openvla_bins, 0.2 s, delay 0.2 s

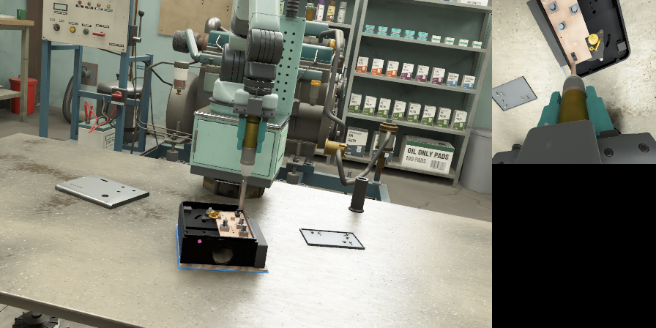R 9 -43 1204, -14 96 26, -99 -15 4, 34. Camera 501, 14 -96 -26

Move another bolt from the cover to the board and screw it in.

128 128 127 128 128 128 64
